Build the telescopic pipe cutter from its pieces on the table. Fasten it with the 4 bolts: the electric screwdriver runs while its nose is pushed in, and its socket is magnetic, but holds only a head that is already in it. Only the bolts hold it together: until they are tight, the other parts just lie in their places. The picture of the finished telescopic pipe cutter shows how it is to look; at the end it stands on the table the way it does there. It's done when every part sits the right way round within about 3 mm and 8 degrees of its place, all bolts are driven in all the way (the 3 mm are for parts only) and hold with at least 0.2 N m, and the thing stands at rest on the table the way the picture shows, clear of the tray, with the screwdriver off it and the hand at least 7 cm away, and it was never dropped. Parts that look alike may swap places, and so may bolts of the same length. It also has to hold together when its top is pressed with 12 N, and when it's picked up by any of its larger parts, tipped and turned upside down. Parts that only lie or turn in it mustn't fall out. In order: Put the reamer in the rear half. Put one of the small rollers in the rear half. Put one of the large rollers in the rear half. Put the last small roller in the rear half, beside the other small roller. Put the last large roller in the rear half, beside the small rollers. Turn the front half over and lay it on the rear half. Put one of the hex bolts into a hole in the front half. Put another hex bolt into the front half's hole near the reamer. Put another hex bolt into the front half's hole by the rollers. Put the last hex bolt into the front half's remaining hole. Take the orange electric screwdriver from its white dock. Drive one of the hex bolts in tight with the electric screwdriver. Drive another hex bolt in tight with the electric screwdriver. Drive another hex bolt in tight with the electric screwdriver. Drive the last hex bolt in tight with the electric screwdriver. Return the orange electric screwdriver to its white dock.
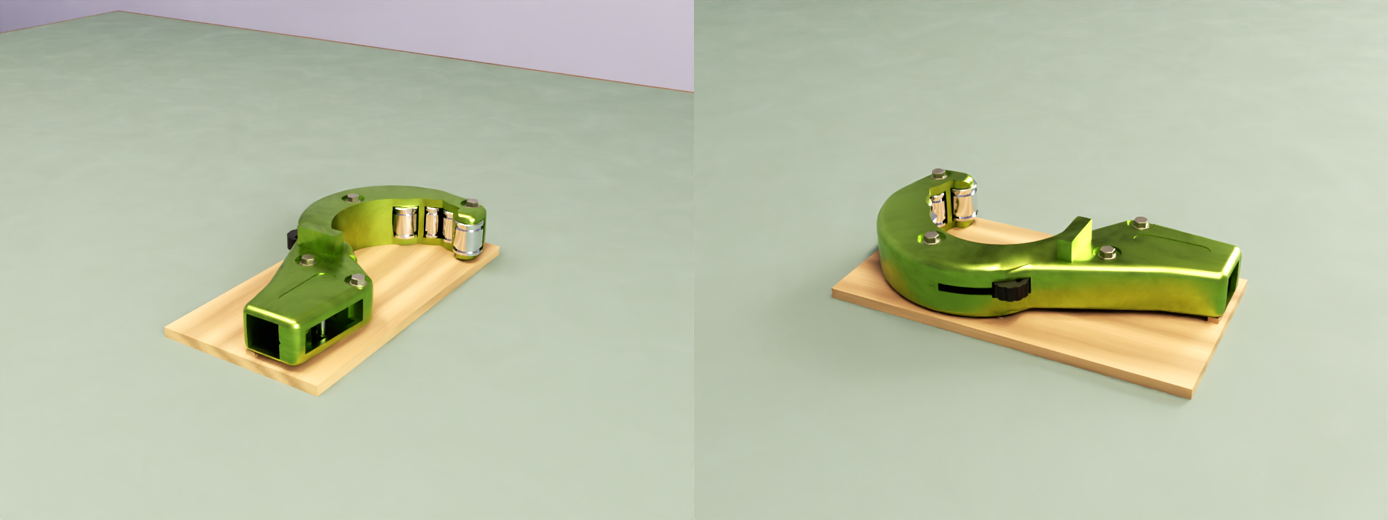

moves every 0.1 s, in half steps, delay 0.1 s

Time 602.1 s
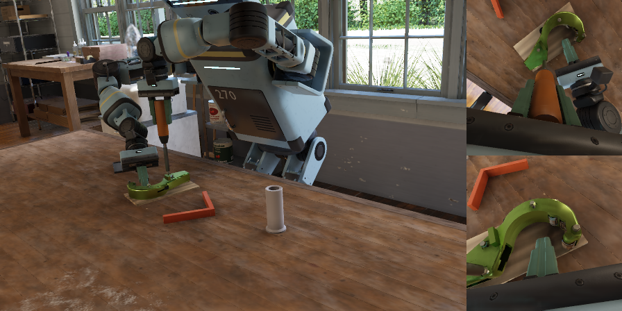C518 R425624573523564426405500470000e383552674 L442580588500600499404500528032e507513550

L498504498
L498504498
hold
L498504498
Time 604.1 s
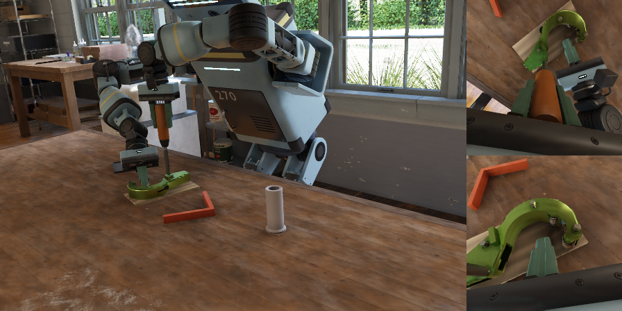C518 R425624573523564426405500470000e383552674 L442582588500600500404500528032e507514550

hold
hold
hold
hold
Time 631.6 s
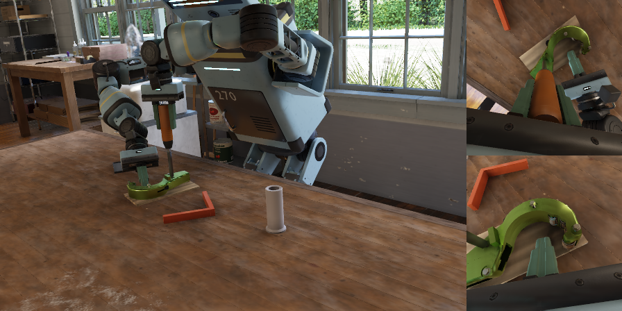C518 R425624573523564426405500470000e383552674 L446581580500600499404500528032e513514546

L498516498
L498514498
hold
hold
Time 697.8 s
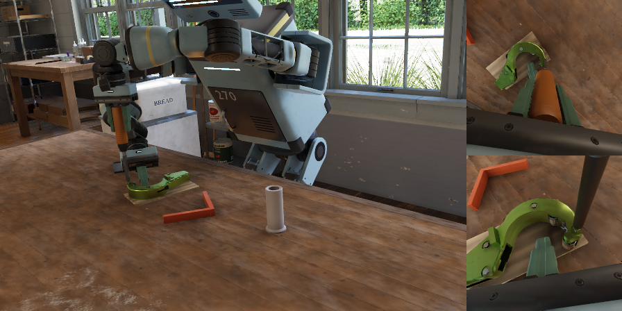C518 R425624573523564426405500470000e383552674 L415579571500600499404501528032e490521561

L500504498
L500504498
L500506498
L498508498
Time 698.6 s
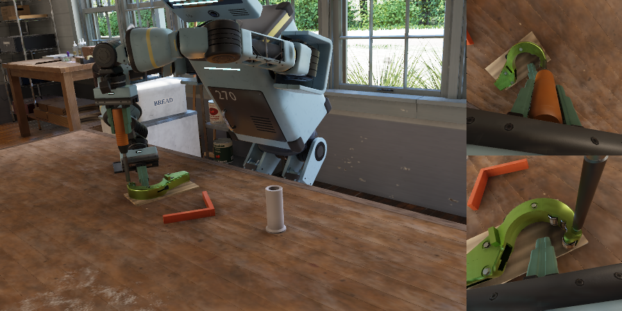C518 R425624573523564426405500470000e383552674 L415580571500600500404500528032e490522560

L500518498
L502518496
hold
hold
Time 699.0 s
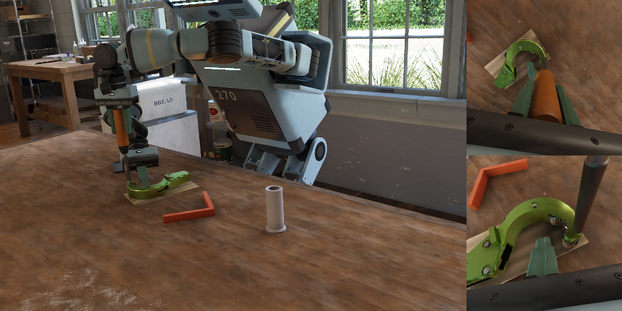C518 R425624573523564426405500470000e383552674 L415581572501600501404500528032e490523560

hold
hold
hold
L499514492
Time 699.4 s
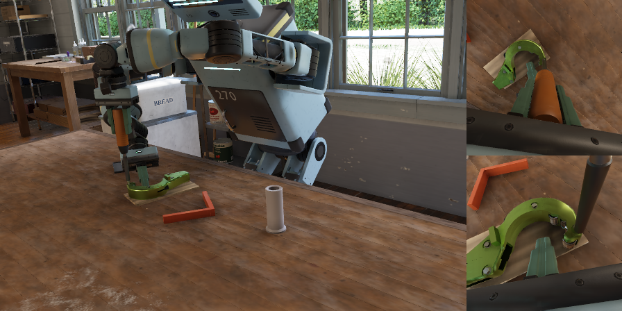C518 R425624573523564426405500470000e383552674 L415581572500600501404499528032e490523560

L494510496
L498502498
L502496498
L500492496
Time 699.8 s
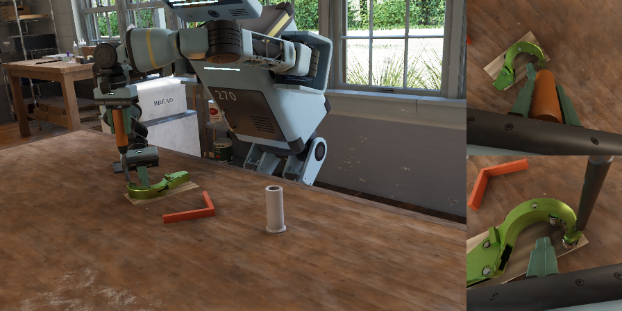C518 R425624573523564426405500470000e383552674 L415580572499600500404499528032e490522560

L498488498
L498486498
L500492500
hold
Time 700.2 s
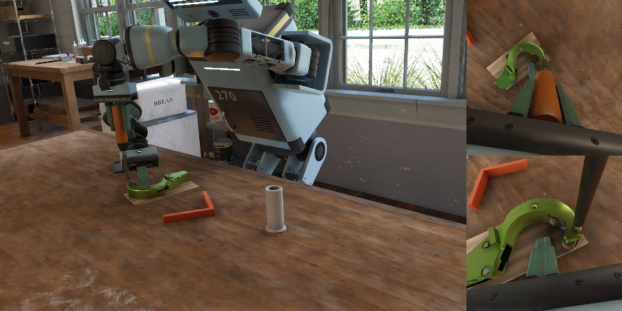C518 R425624573523564426405500470000e383552674 L415578571500600499404501528032e490521561

hold
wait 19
L498498498
hold
hold
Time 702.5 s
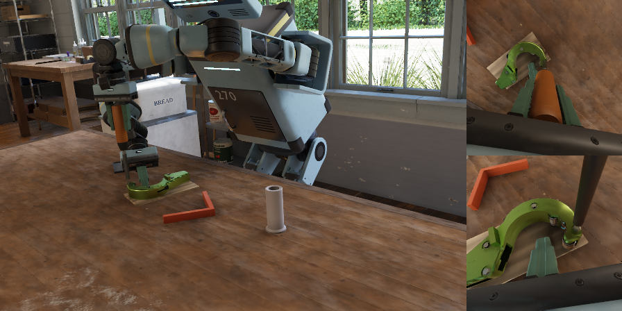C518 R425624573523564426405500470000e383552674 L415578571500600499404501528032e490521561

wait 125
L500500500
L500502500
hold
hold
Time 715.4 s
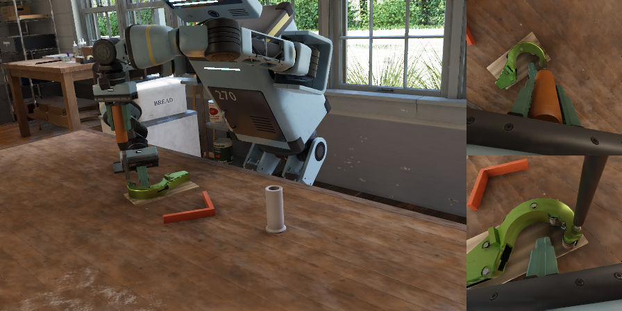C518 R425624573523564426405500470000e383552674 L415578571500600499404501528032e490521561

L500502500
hold
L500502500
hold
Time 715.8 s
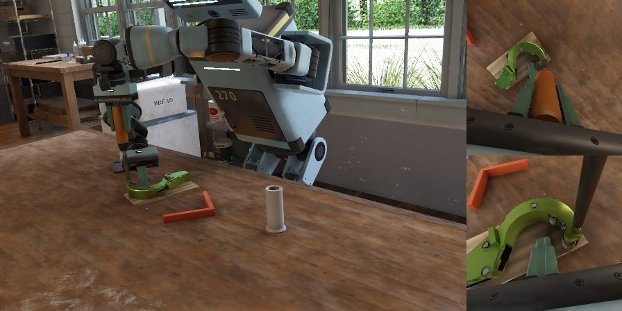C518 R425624573523564426405500470000e383552674 L415578571500600499404501528032e490521561

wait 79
L500500500
hold
L500502500
hold
L498502500
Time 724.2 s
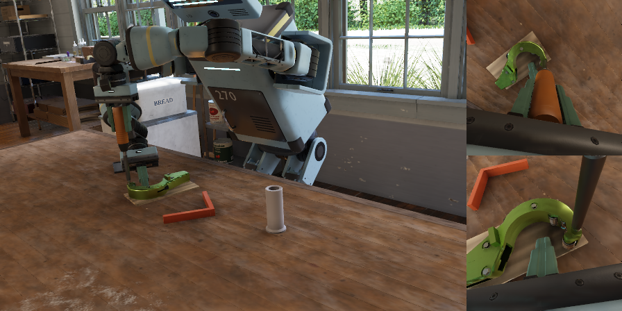C518 R425624573523564426405500470000e383552674 L415579572500600499404501528032e490521561

L498504500
L498504498
L498502498
L498504498
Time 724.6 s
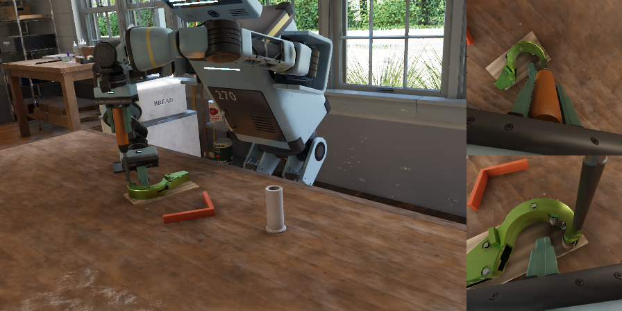C518 R425624573523564426405500470000e383552674 L415580571500600499404500528032e490522561

L498506500
L500512500
L500516500
L498518498
L498518498
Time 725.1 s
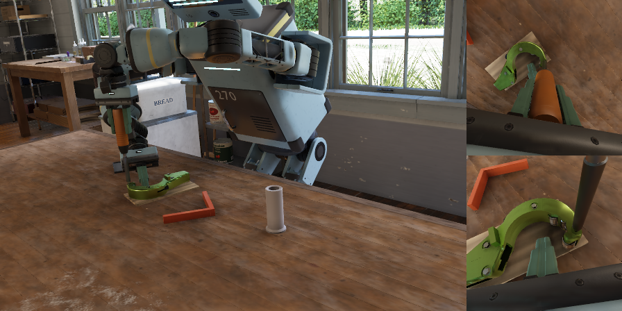C518 R425624573523564426405500470000e383552674 L415581572500600499404500528032e490522560

hold
L498512500
hold
hold
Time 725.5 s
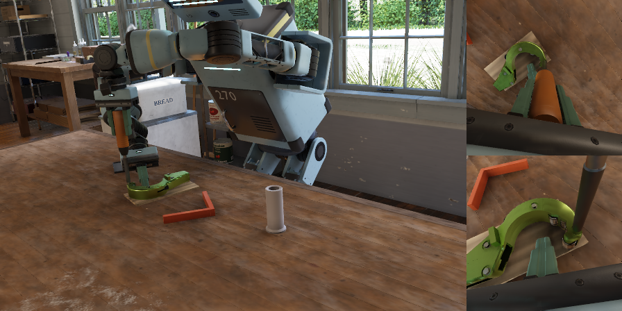C518 R425624573523564426405500470000e383552674 L415582572500600499404500528032e490523560

hold
hold
hold
L500514498
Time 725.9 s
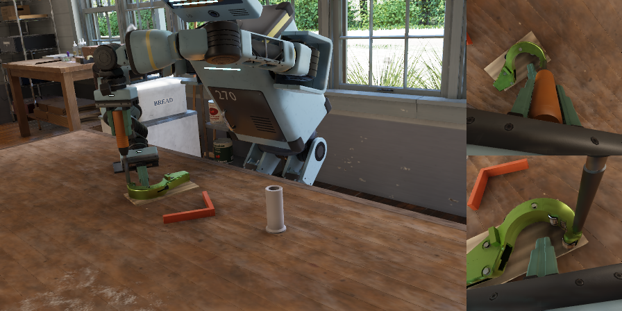C518 R425624573523564426405500470000e383552674 L415582572500600499404501528032e490523561

hold
L498514498
hold
L498514500
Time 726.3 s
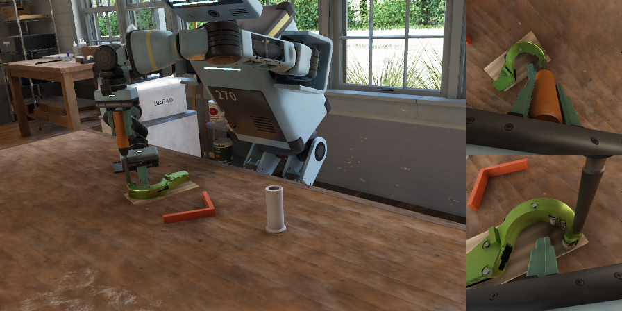C518 R425624573523564426405500470000e383552674 L415582572500600499404500528032e490523560

hold
L500514500
hold
L500516500
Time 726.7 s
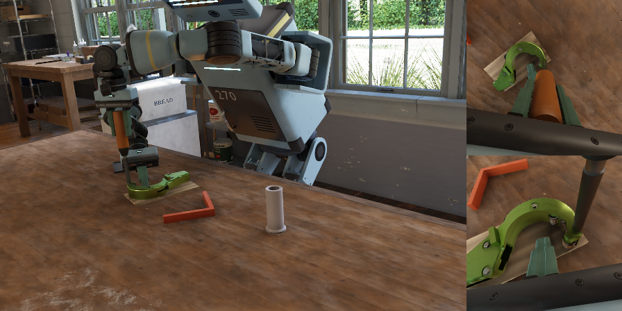C518 R425624573523564426405500470000e383552674 L415582572500600499404500528032e490523560

hold
hold
L500516498
hold
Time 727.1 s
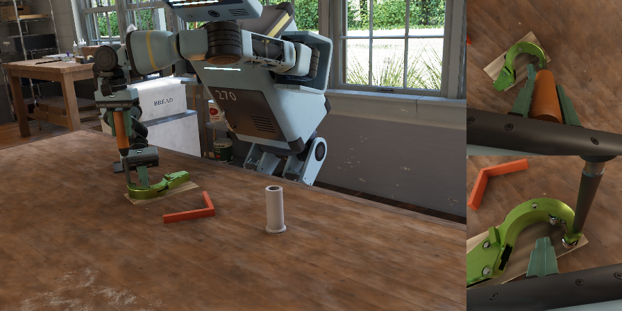C518 R425624573523564426405500470000e383552674 L415582572500600499404500528032e490523560

hold
hold
L498516500
hold
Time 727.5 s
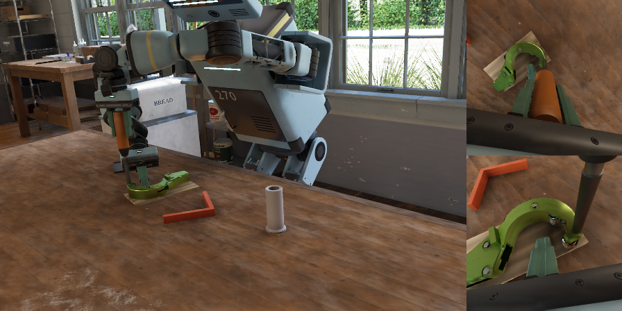C518 R425624573523564426405500470000e383552674 L415582572500600499404500528032e490523560

L500516500
hold
hold
hold
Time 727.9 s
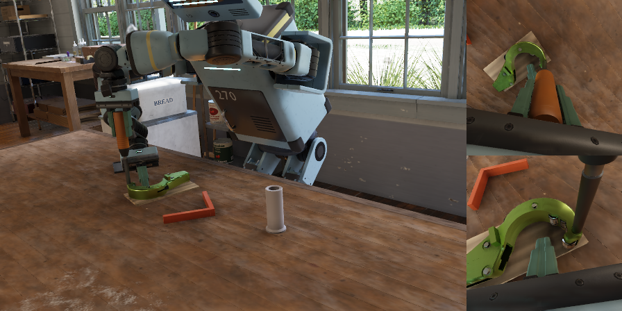C518 R425624573523564426405500470000e383552674 L415582572500600499404500528032e490523560

L500516500
hold
hold
hold
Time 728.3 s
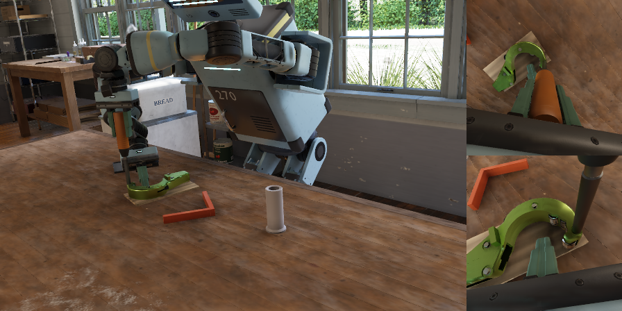C518 R425624573523564426405500470000e383552674 L415583572500600499404500528032e490523560

hold
hold
hold
hold
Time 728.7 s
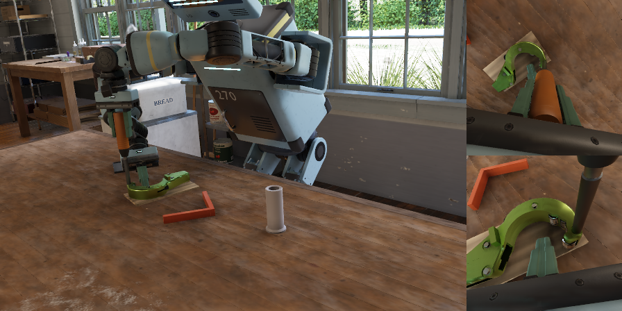C518 R425624573523564426405500470000e383552674 L415583572500600499404500528032e490523560

hold
hold
hold
L500514500
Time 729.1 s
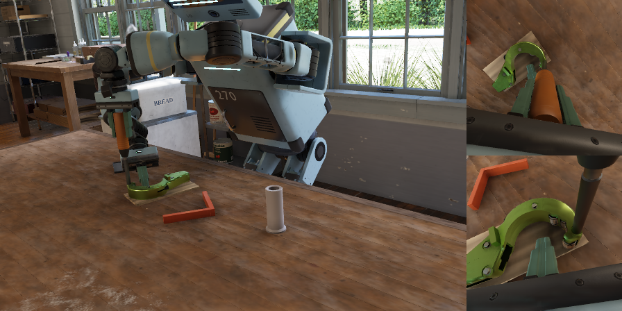C518 R425624573523564426405500470000e383552674 L415583572500600499404500528032e490523560

hold
hold
hold
hold
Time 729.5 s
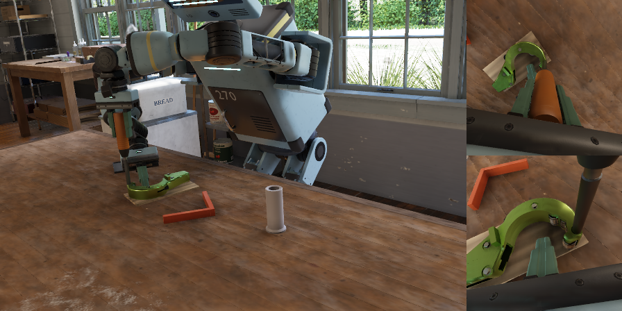C518 R425624573523564426405500470000e383552674 L415583572500600499404500528032e490523560

hold
hold
hold
hold
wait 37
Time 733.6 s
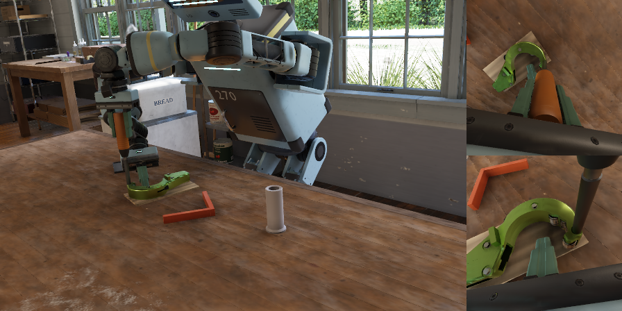C518 R425624573523564426405500470000e383552674 L415583572500600499404500528032e490523560

hold
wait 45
L500506500
L498492502
L498478502
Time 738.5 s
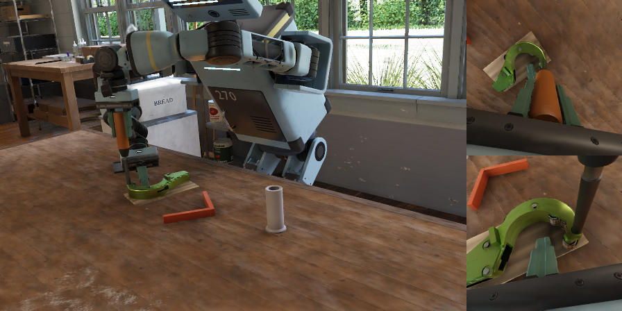C518 R425624573523564426405500470000e383552674 L415582572500600499404500528032e490523560

L500466502
L513450493502498500500
L536444475500494500500e538462481
R502510502 L554444458500488500500
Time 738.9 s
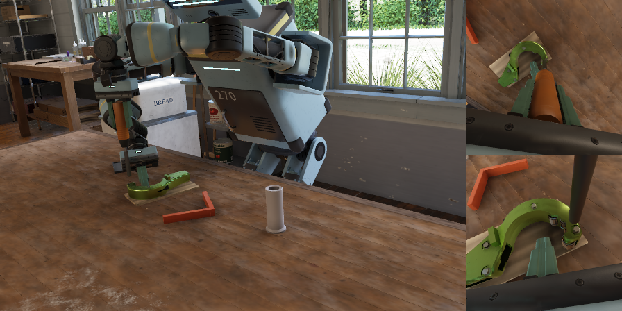C518 R425624573523563426405500470000e383552674 L417574571500600499404500527032e491520560

R502494502e500498502 L567452447500478500500
R502474504 L571462444500470500500
R499450512 L573474444500462500500
R493442534 L577478444500458498500
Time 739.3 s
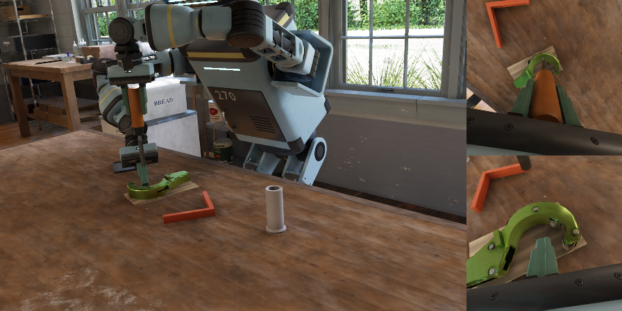C518 R425620574523565427405500470000e382550675 L432565559500600499400500508032e506512552

R483442557 L579476440500458500500
R478456576e482454577 L579478440500456500500
R473474586 L579480442502456500500e578488476
R475488584 L579484444502458498500
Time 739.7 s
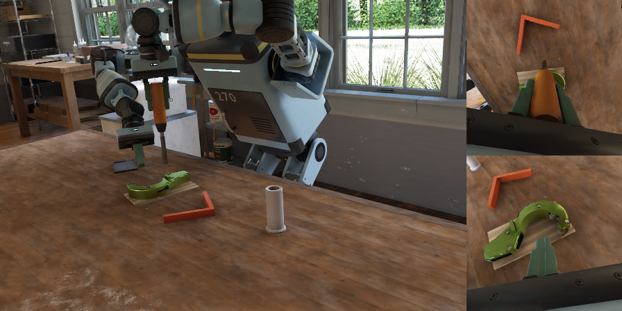C518 R421610587523565427404500471000e379540687 L449561547500600499403500475032e523510544

R476492574e495492584 L577482444500458500500
R483504563 L581494440500456498500e573508486
R489498539 L579488440500456500500e574528484
R498504524 L583498439500456498500
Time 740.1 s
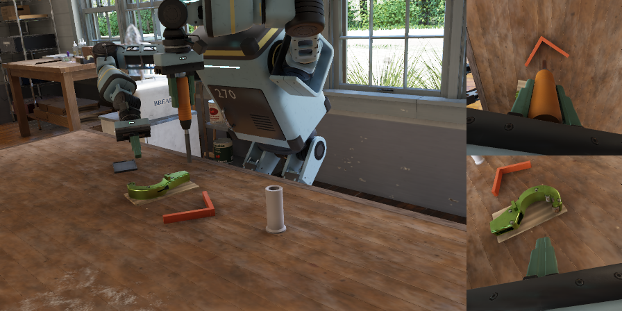C518 R417608602523565427404500470000e377537705 L467558534500600500417500445032e541507540

L577490438500458500500
R500502502 L577500440500458500500
L579502440500458500500
R500502500 L581502438500458500500
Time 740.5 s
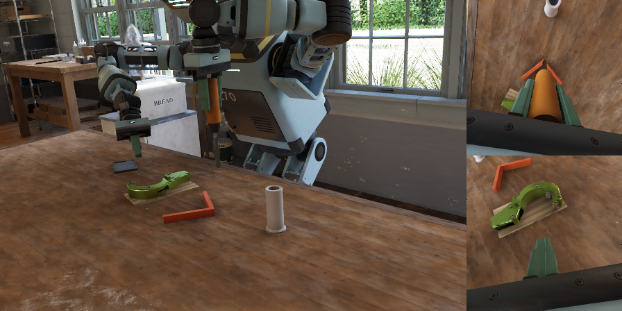C518 R417608604523565427404500470000e378537708 L484557521500600500439499421032e556513538

L583500439500458500500e556532497
L581502440500462500500
L579506440500470498500
L571510446500482498500
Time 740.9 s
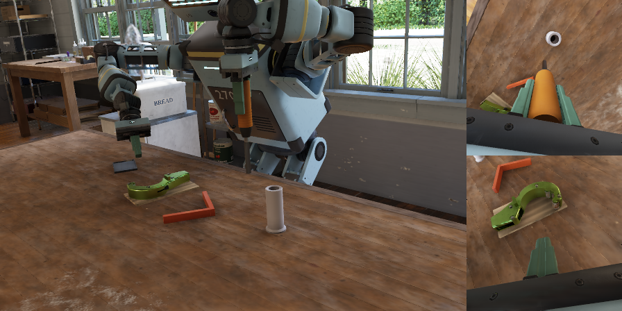C518 R417608604523565427405500470000e378537708 L502558507499600500466500406032e569520538

L560512459500490500500
L542514473
L519512490
L502508498
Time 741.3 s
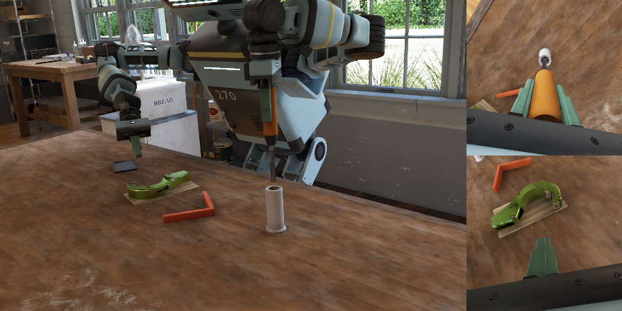C518 R417608604523565427405500470000e377537708 L514562499500600500473500404032e577524539

hold
hold
hold
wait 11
L498502500
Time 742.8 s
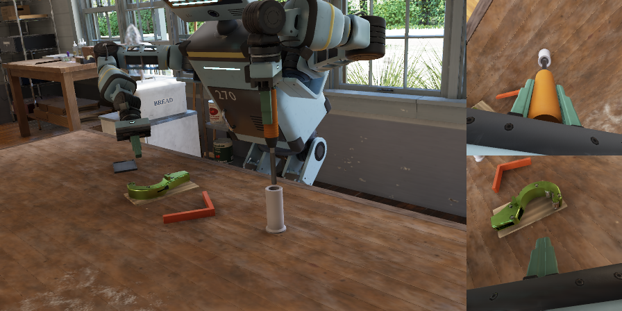C518 R417608604523565427405500470000e377537708 L514562499500600500472500404032e577525539

L498506500
L498522500
L498540500
L502556500
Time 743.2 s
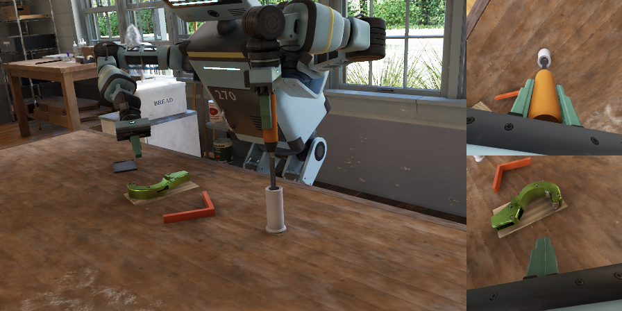C518 R417608604523565427405500470000e377537708 L513566499500600500472500404032e577526538

L504566498e512516501
L502570498
L496570498
L498558500
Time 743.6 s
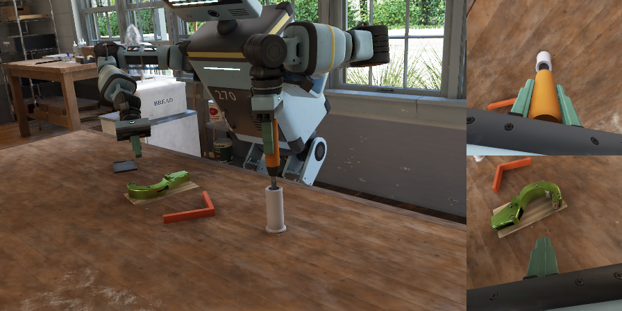C518 R417608604523565427405500470000e377537708 L513581499500600500472500404032e579530538

L500536500
L500516502
L500508502
L500504500
